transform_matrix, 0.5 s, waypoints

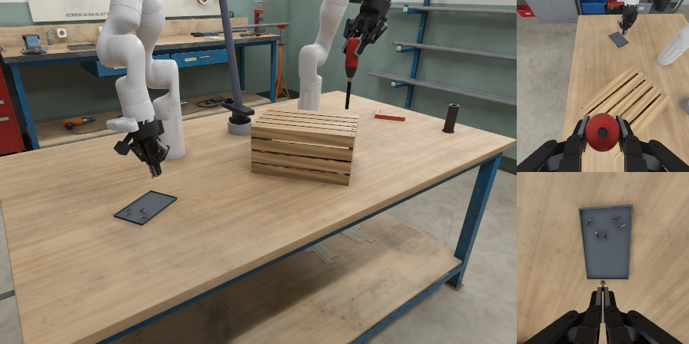R 341 -491 101, 2 13 -99, -89 -45 -8, 1. L 499 75 389, -1 -55 -83, -100 2 0, 37. Camera 1244 -787 534, -73 52 -44, 58 82 0
right matrix: 0.458 -0.889 0.018 0.341 -0.882 -0.452 0.132 -0.491 -0.109 -0.076 -0.991 0.101; gripper: 0.001
left matrix: -0.018 -1.000 -0.008 0.499 -0.832 0.019 -0.554 0.075 0.554 -0.003 -0.832 0.389; gripper: 0.037

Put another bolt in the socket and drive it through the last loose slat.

right matrix: 0.860 -0.508 0.041 0.399 -0.475 -0.770 0.425 -0.465 -0.185 -0.385 -0.904 0.134; gripper: 0.000
left matrix: -0.018 -1.000 -0.005 0.490 -0.831 0.018 -0.556 -0.061 0.556 -0.006 -0.831 0.374; gripper: 0.027
